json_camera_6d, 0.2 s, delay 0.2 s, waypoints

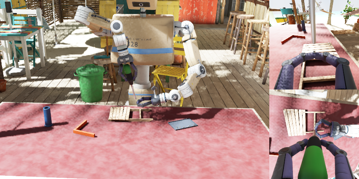R -27 -66 1691, 23 91 35, 97 -19 -14, 28, tips 0 -22 146, 0 22 146. L 10 85 1746, -97 21 14, 5 -37 93, 0, tips 0 7 130, 0 -5 130. Base. Camera 828, 0 -93 -37
{"right": {"position": [-0.027, -0.066, 1.691], "rotation": [0.057, -0.372, 0.926, 0.972, -0.193, -0.137], "gripper": 0.028, "thumb": [0.000, -0.022, 0.146], "index": [0.000, 0.022, 0.146]}, "left": {"position": [0.010, 0.085, 1.746], "rotation": [-0.241, -0.906, -0.348, 0.051, -0.370, 0.928], "gripper": 0.000, "thumb": [0.000, 0.007, 0.130], "index": [0.000, -0.005, 0.130]}, "base": [0.000, 0.000, 0.000]}

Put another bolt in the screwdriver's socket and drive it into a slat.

{"right": {"position": [-0.024, -0.053, 1.696], "rotation": [0.055, -0.365, 0.929, 0.972, -0.193, -0.133], "gripper": 0.014, "thumb": [0.000, 0.004, 0.133], "index": [0.000, -0.018, 0.123]}, "left": {"position": [0.010, 0.085, 1.746], "rotation": [-0.241, -0.906, -0.347, 0.050, -0.369, 0.928], "gripper": 0.000, "thumb": [0.000, 0.003, 0.127], "index": [0.000, -0.003, 0.130]}, "base": [0.000, 0.001, 0.000]}
